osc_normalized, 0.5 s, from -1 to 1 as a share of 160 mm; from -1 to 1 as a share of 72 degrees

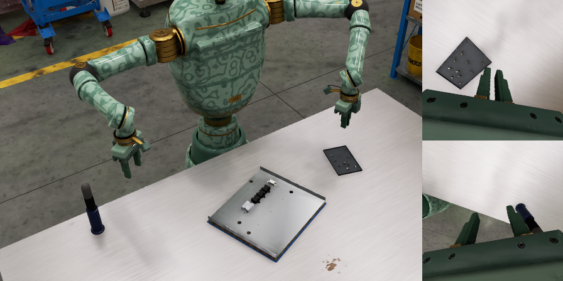R 379 -536 239, 0 1 -100, 57 -82 -1, 52. L 470 296 110, -1 0 -100, -29 96 0, 9. Base. Camera 1606 -897 1380, -68 36 -64, 51 86 -5

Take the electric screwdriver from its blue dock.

[-0.144, -0.636, 0.156, -0.001, 0.001, 0.229, 0.06, 0.103, -0.085, -0.090, -0.003, -0.006, -0.576, 0.82, 0.000, 0.000, 0.000]
